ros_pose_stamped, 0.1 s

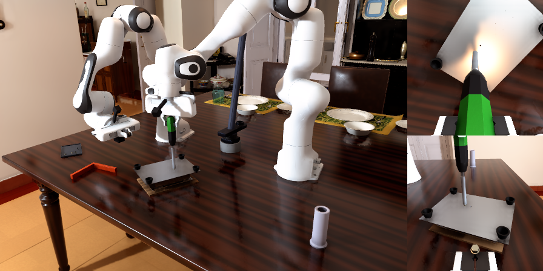R 420 -238 155, 4 99 -10, 100 -4 0, 2. L 397 2 243, 2 1 -100, 23 -97 -1, 28. Camera 1250 854 632, -73 -59 -35, -63 78 -2
right_pose: {position: {x: 0.4201, y: -0.2380, z: 0.1545}, orientation: {x: -0.536, y: -0.514, z: -0.482, w: 0.465}}
right_gripper: {position: 0.0016}
left_pose: {position: {x: 0.3970, y: 0.0021, z: 0.2425}, orientation: {x: -0.993, y: -0.116, z: -0.011, w: 0.006}}
left_gripper: {position: 0.0277}

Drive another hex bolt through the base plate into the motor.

right_pose: {position: {x: 0.4202, y: -0.2380, z: 0.1547}, orientation: {x: -0.536, y: -0.514, z: -0.482, w: 0.465}}
right_gripper: {position: 0.0000}
left_pose: {position: {x: 0.3999, y: -0.0085, z: 0.2845}, orientation: {x: -0.993, y: -0.116, z: -0.012, w: 0.007}}
left_gripper: {position: 0.0000}
